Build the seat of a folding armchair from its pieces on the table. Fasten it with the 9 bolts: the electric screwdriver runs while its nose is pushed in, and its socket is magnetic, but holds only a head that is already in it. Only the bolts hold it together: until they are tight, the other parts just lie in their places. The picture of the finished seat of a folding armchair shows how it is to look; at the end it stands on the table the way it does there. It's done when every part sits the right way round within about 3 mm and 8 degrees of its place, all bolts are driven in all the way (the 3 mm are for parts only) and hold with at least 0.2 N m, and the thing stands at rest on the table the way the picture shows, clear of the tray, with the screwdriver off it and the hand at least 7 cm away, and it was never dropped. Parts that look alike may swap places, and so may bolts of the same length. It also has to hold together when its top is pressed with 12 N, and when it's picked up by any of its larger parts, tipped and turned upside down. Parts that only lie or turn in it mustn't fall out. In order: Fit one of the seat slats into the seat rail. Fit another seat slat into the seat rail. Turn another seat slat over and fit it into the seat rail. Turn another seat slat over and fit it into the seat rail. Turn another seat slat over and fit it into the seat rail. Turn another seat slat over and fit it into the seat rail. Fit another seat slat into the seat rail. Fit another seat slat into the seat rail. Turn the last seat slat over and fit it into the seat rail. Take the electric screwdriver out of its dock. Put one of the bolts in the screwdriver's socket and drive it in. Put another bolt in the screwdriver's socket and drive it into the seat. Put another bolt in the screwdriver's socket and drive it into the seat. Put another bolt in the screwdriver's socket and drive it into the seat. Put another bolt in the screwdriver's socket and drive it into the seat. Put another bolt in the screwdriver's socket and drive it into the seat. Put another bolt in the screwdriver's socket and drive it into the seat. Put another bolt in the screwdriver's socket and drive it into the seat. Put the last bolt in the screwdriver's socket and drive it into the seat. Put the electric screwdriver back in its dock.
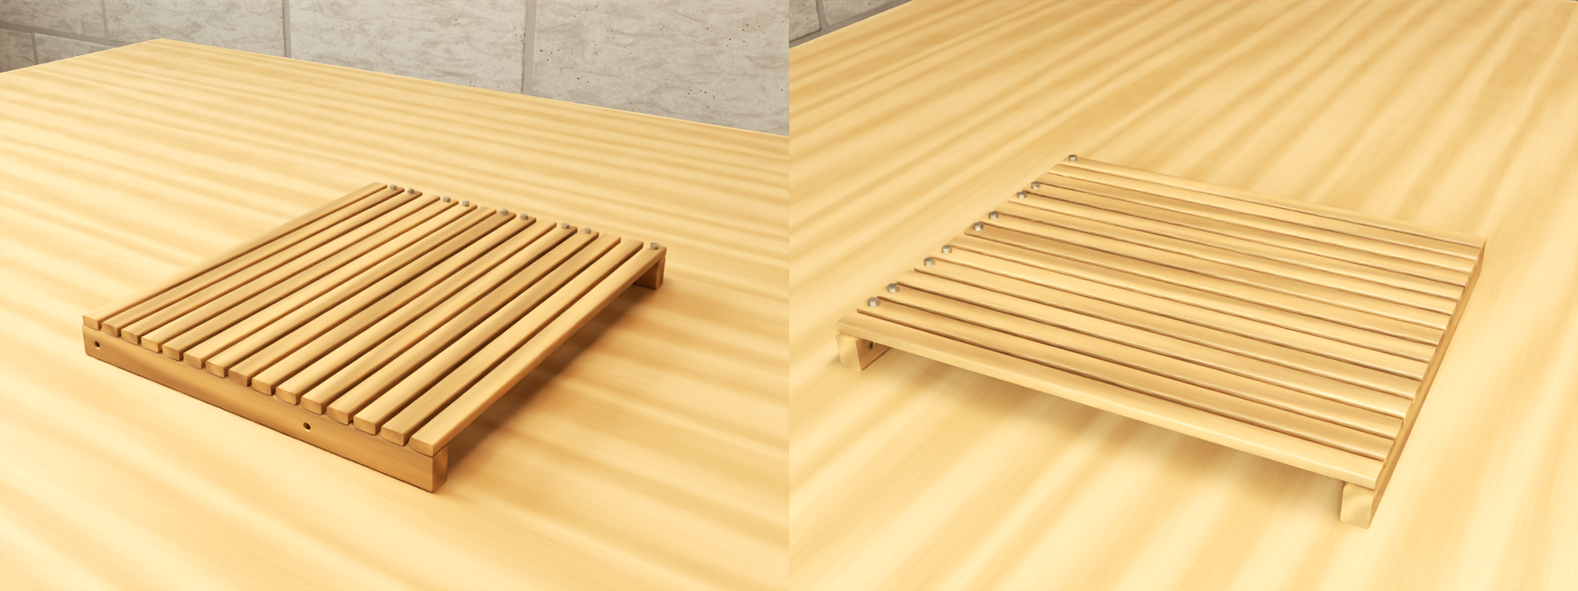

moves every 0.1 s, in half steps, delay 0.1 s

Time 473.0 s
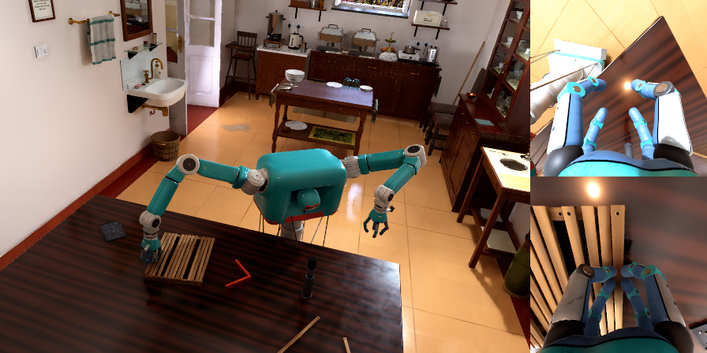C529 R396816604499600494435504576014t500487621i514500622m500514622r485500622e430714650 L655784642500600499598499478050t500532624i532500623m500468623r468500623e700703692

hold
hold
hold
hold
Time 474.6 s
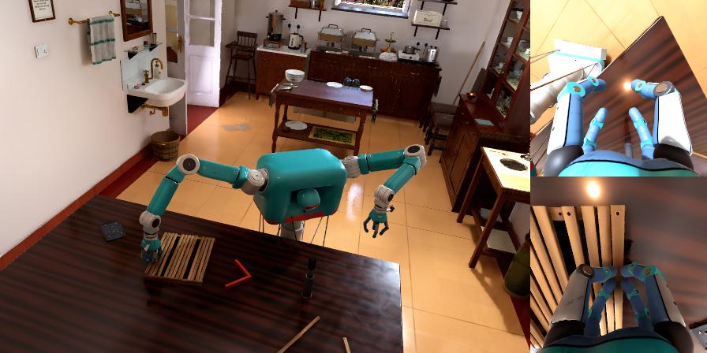C529 R396816604499600494435504576014t500487621i514500622m500514622r485500622e430714650 L655784642500600499598499478050t500532624i532500623m500468623r468500623e700703692

R497496503t500512493i480500487m500480487r520500488
Rt500506497i489500494m500489494r512500494
R499496501t500495501i504500500m500504500r498500500
Rt500492502i509500502m500509502r493500502
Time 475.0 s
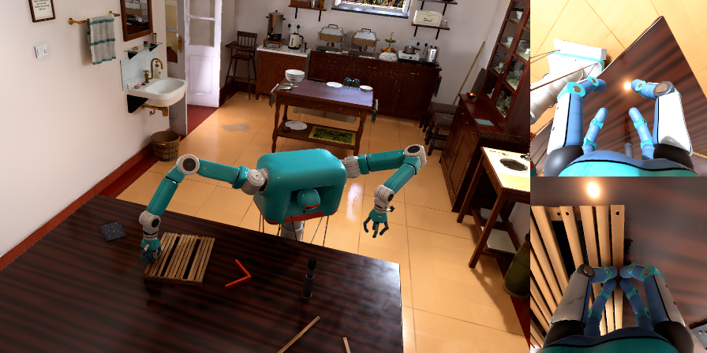C529 R395816604499600494436504577011t500488621i512500621m500512621r486500621e430714650 L655784642500600499598499478050t500532624i532500623m500468623r468500623e700703692

Rt500491503i510500503m500510503
Rt500495502i507500502m500507502
Rt500496501i506500501m500505501r495500501
R500494500t500497500i503500500
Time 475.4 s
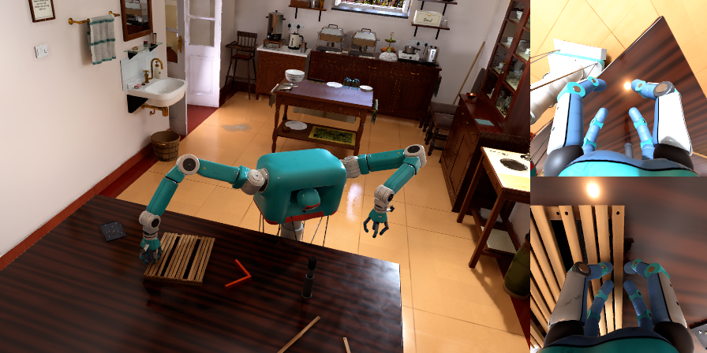C529 R395816604499600494436504577028t500479623i520500623m500521623r480500623e430714650 L655784642500600499598499478050t500532624i532500623m500468623r468500623e700703692

R500484500503500500500m500502500
R500468500510500499500
R500456500516500499500
R499456501516500499500
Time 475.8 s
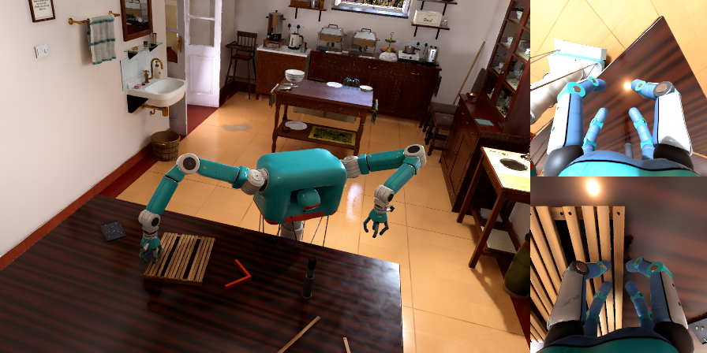C529 R395813604499600497436501577034t500476623i523500623m500523623r477500624e430713650 L655784642500600499598499478050t500532624i532500623m500468623r468500623e700703692

R499468501513500499500
R499484501
hold
hold
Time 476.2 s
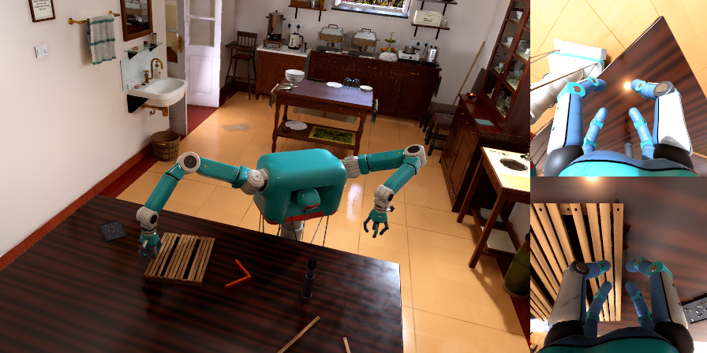C529 R395806604500600506436495576034t500476623i523500623m500523623r476500624e431712650 L655784642500600499598499478050t500532624i532500623m500468623r468500623e700703692

hold
hold
hold
hold
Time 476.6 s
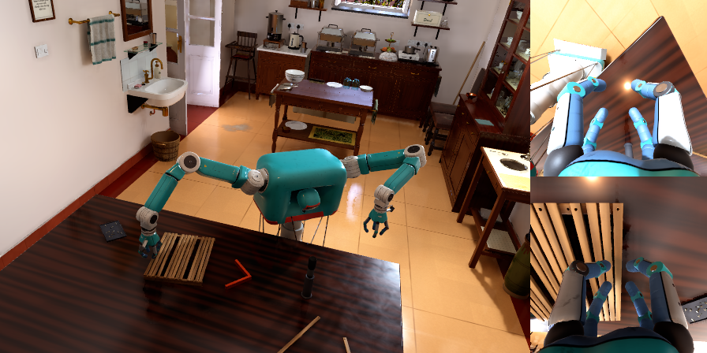C529 R395806604500600506436495576034t500476623i523500623m500523623r476500624e431712650 L655784642500600499598499478050t500532624i532500623m500468623r468500623e700703692

hold
hold
hold
hold
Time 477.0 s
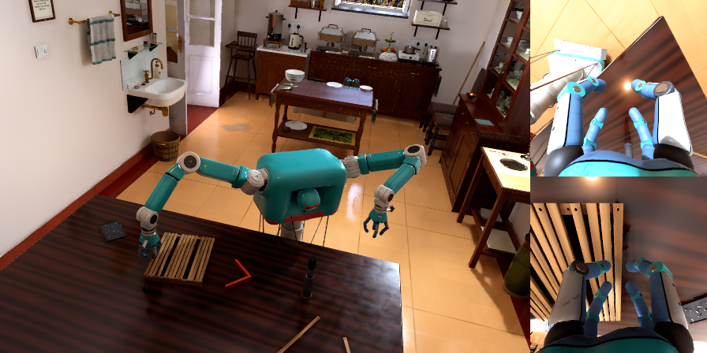C529 R395807604500600506436495576034t500476623i523500623m500523623r476500624e431712650 L655784642500600499598499478050t500532624i532500623m500468623r468500623e700703692

hold
hold
hold
hold
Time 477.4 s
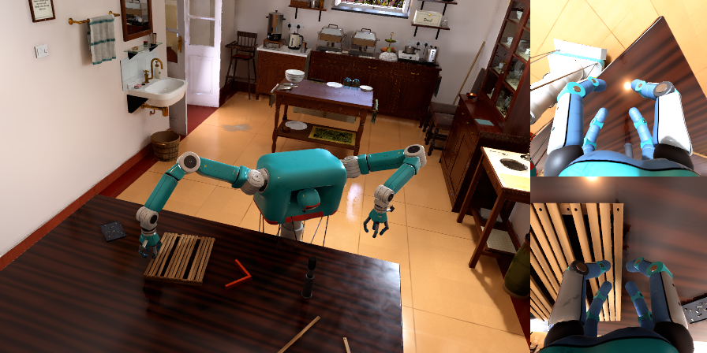C529 R395807604500600506436495576034t500476623i523500623m500523623r476500624e431712650 L655784642500600499598499478050t500532624i532500623m500468623r468500623e700703692

hold
hold
hold
hold
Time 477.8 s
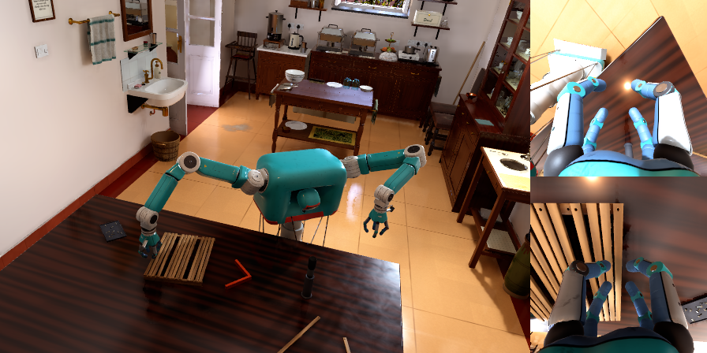C529 R395807604500600506436495576034t500476623i523500623m500523623r476500624e431712650 L655784642500600499598499478050t500532624i532500623m500468623r468500623e700703692

hold
hold
hold
hold
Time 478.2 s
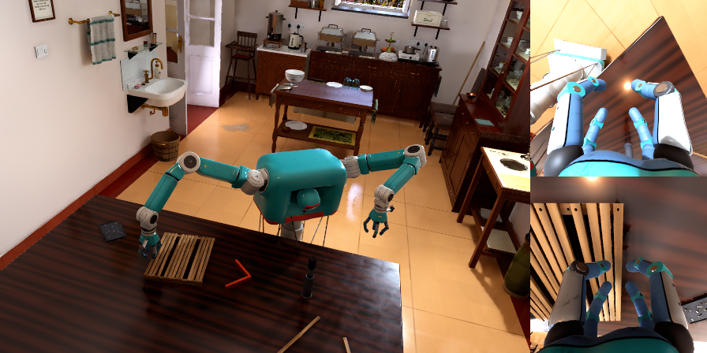C529 R395807604500600506436495576034t500476623i523500623m500523623r476500624e431712650 L655784642500600499598499478050t500532624i532500623m500468623r468500623e700703692

hold
hold
hold
hold
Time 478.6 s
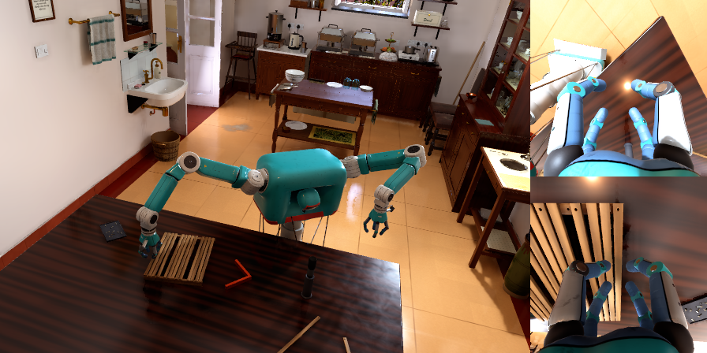C529 R395806604500600506436495576034t500476623i523500623m500523623r476500624e431712650 L655784642500600499598499478050t500532624i532500623m500468623r468500623e700703692

hold
hold
hold
hold
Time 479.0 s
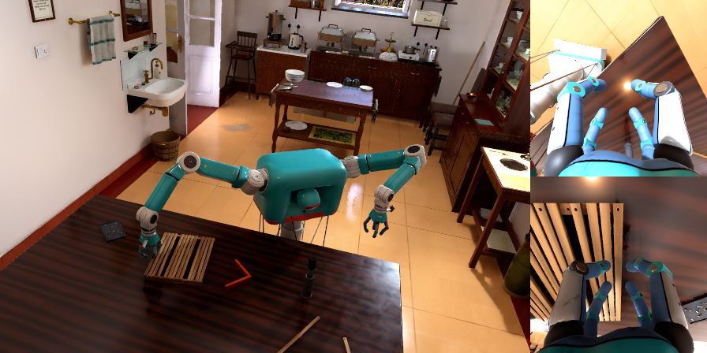C529 R395806604500600506436495576034t500476623i523500623m500523623r476500624e431712650 L655784642500600499598499478050t500532624i532500623m500468623r468500623e700703692

hold
hold
hold
hold
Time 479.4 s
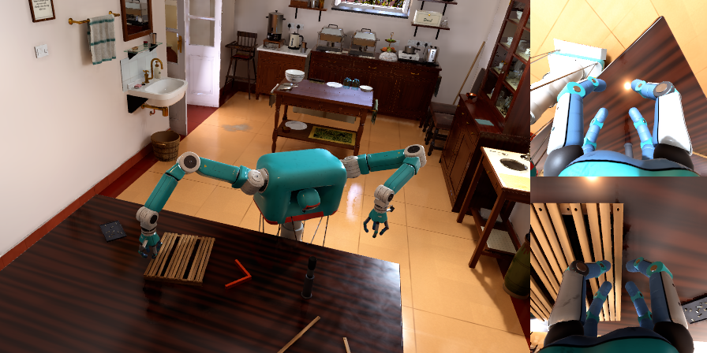C529 R395807604500600506436495576034t500476623i523500623m500523623r476500624e431712650 L655784642500600499598499478050t500532624i532500623m500468623r468500623e700703692

hold
hold
hold
hold
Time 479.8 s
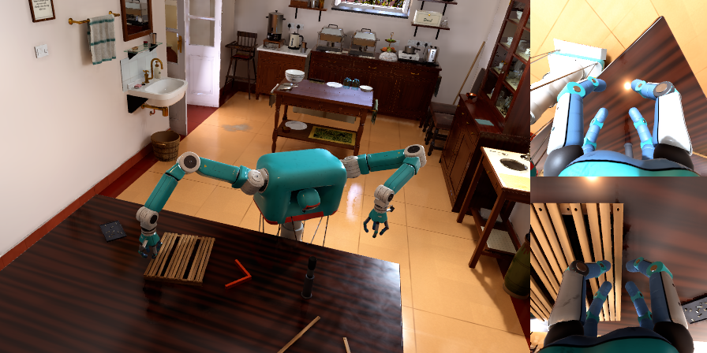C529 R395807604500600506436495576034t500476623i523500623m500523623r476500624e431712650 L655784642500600499598499478050t500532624i532500623m500468623r468500623e700703692

hold
hold
hold
hold
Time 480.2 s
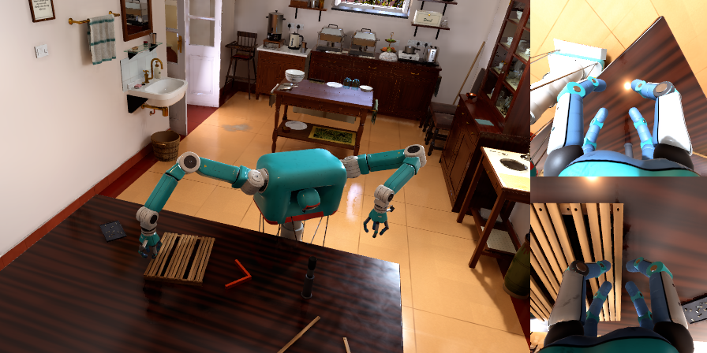C529 R395807604500600506436495576034t500476623i523500623m500523623r476500624e431712650 L655784642500600499598499478050t500532624i532500623m500468623r468500623e700703692

hold
hold
hold
hold
hold
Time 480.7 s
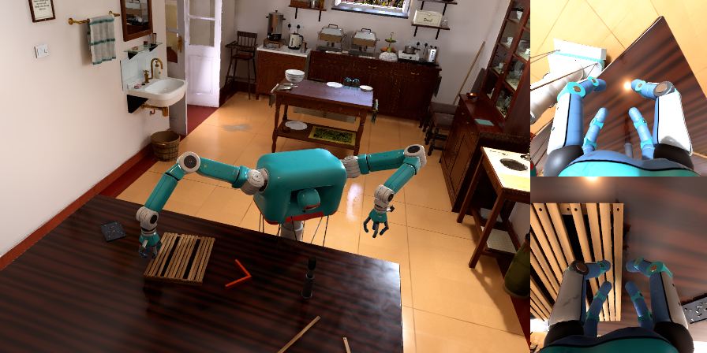C529 R395807604500600506436495576034t500476623i523500623m500523623r476500624e431712650 L655784642500600499598499478050t500532624i532500623m500468623r468500623e700703692

hold
hold
hold
hold
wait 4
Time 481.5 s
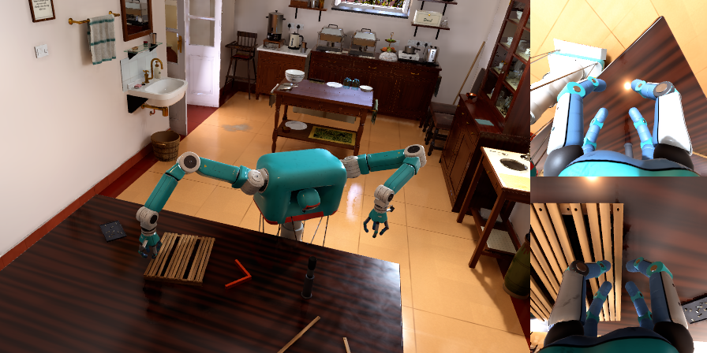C529 R395807604500600506436495576034t500476623i523500623m500523623r476500624e431712650 L655784642500600499598499478050t500532624i532500623m500468623r468500623e700703692

hold
hold
hold
hold
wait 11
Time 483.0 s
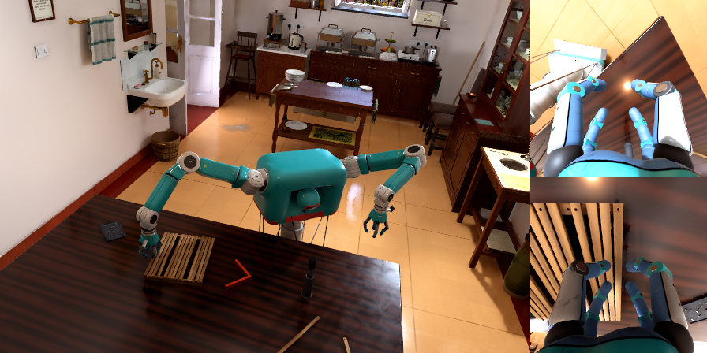C529 R395807604500600506436495576034t500476623i523500623m500523623r476500624e431712650 L655784642500600499598499478050t500532624i532500623m500468623r468500623e700703692

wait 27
R500496500
R512496492500496500500t500492500i508500500m500508500r492500500
R529496481499486499500
R552494468499474499500i507500500
R571492455499464499500
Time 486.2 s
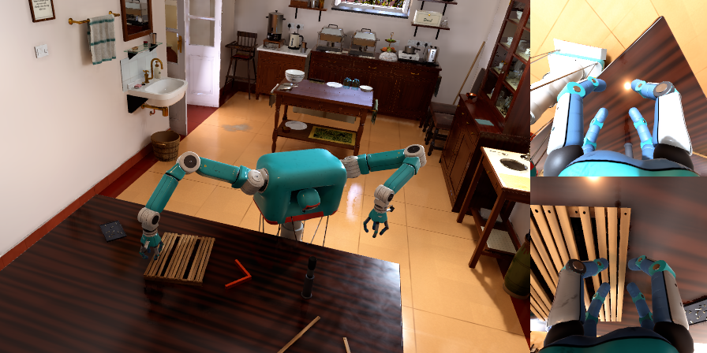C529 R397806603500600506434495575042t500472623i527500623m500527623r473500624e431712650 L655784642500600499598499478050t500532624i532500623m500468623r468500623e700703692

R581492449500458497500
R584492443499456496500
R587490443499456496500
R589488446497456497500
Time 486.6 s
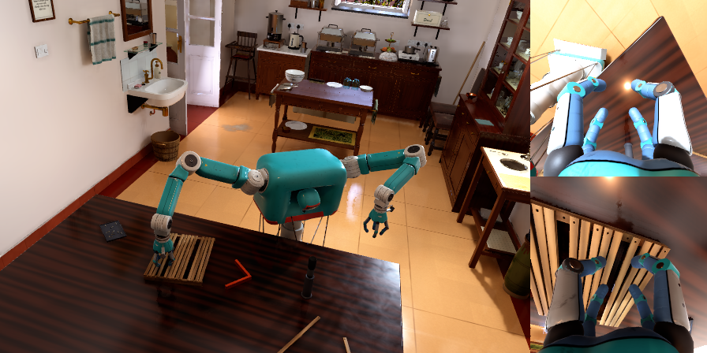C529 R415805591500600505413497550050t500468623i532500623m500531623r469500624e431712648 L655784642500600499598499478050t500532624i532500623m500468623r468500623e700703692

R588490447497456497500
R588492447500456497500
R586492446500456497500
R585490444497454497500
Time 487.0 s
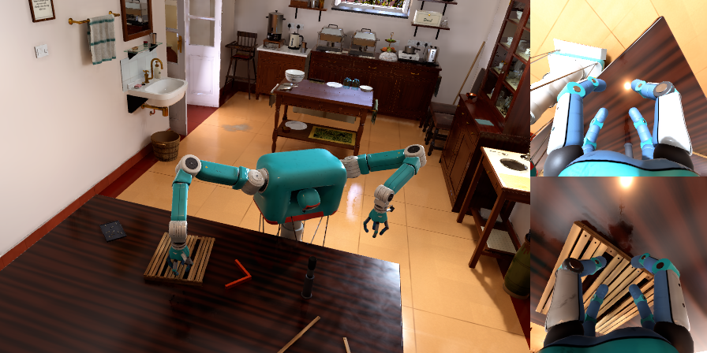C529 R434804580500600504402499519050t500468623i532500623m500531623r469500624e432714641 L655784642500600499598499478050t500532624i532500623m500468623r468500623e700703692

R585488444497456497500
R585488444499456499500
R587490443499456499500
R587490443499456499500e531514437
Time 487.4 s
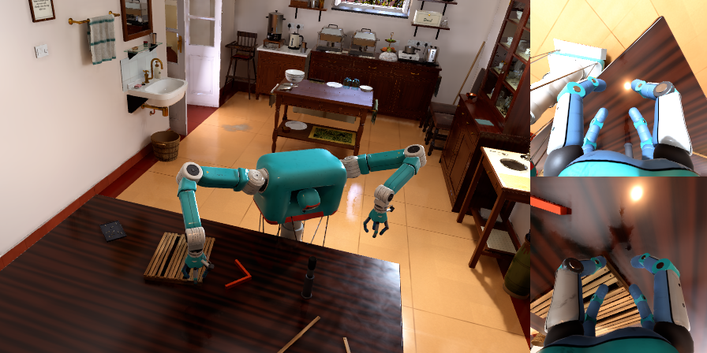C529 R453802567500600503401501485050t500468623i532500623m500531623r469500624e436718630 L655784642500600499598499478050t500532624i532500623m500468623r468500623e700703692

R585492444499456499500
R588490442497454497500
R588492444499454499500
R588492444499456499500
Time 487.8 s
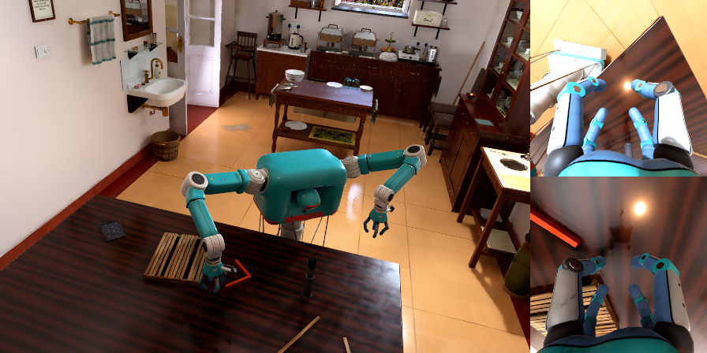C529 R472801555501600502412502452050t500468623i532500623m500531623r469500624e443721616 L655784642500600499598499478050t500532624i532500623m500468623r468500623e700703692

R588494447499456499500
R589494449499456499500
R588490447497456500500
R588488447497456500500e572510448
